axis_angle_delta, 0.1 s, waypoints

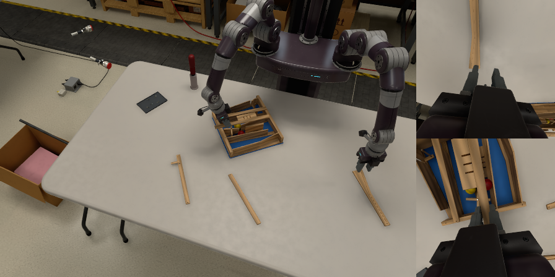R 376 -278 122, -18 29 -94, 85 53 0, 19. L 464 351 135, -1 0 -100, 38 -93 0, 33. Base. Camera 1415 26 1372, -58 -23 -78, -32 95 -4

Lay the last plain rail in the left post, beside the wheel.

right position: 0.0 -0.2 -0.1; rotation: -0.08 -0.30 -0.95 0.8; gripper: 0.9
left position: 0.0 -0.1 0.0; rotation: 0.00 -0.41 0.91 0.4
base: 0.1 3.2 0.0
